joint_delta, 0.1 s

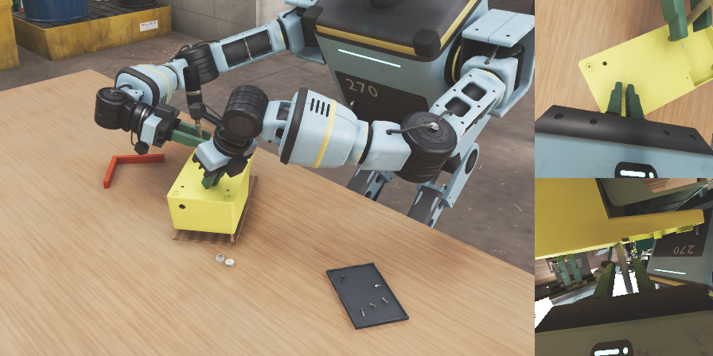R joints 104 31 -68 55 -37 105 -97, 541 -156 153, -57 77 -29, -79 -61 -4, 32. L joints 109 10 -67 67 -92 79 -38, 612 -45 126, 0 -51 -86, -100 0 0, 8. Torso joints 332. Base. Camera 1160 668 656, -61 -61 -51, -71 70 0

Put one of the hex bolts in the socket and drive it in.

R484535511556504438527500 L493496493492496499497501 B500500500
